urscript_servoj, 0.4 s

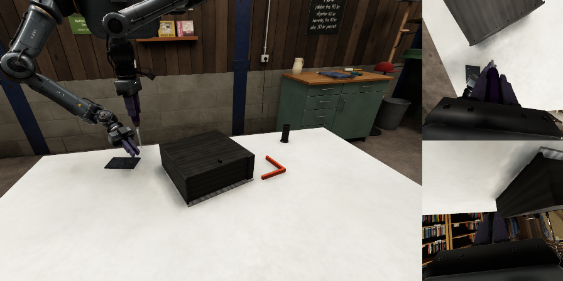R joints 41 30 -122 90 43 -30 58, 396 -33 139, 69 48 -54, -57 82 0, 11. L joints 91 7 -112 98 -68 -2 65, 407 -1 322, 0 0 -100, 91 -42 0, 27. Torso joints 639. Base. Camera 1208 74 581, -85 24 -46, 28 96 -2
servoj([0.7151, 0.5235, -2.1218, 1.5688, 0.7494, -0.5222, 1.0177]) # right
rq_move(226) # right
servoj([1.5850, 0.1302, -1.9539, 1.7059, -1.1941, -0.0396, 1.1357]) # left
rq_move(181) # left
set_torso([0.639])
set_base([0.000, 0.000, 0.0000])

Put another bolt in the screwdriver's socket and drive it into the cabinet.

servoj([0.6829, 0.6105, -2.1288, 1.6947, 0.6453, -0.6634, 1.0689]) # right
rq_move(201) # right
servoj([1.5902, 0.2794, -1.9697, 1.9166, -1.1965, -0.1138, 1.1817]) # left
rq_move(255) # left
